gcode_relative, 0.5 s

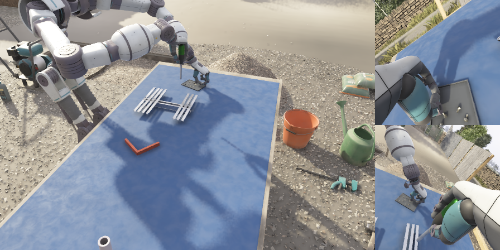R 748 -24 328, 7 15 -99, 34 93 17, 17, tips 24 40 153, 33 74 154, 9 80 155. L 796 307 9, 4 0 -100, -100 2 -4, 0, tips 24 -50 132, 28 -66 135, 9 -54 83. Base. Camera 1220 -1434 968, -23 77 -59, 95 30 2

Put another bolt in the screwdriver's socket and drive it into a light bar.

T1 G91 G1 X0.0 Y0.0 Z0.0 A0.0 B0.0 C0.0 S1.7
T2 G91 G1 X0.3 Y-0.1 Z4.4
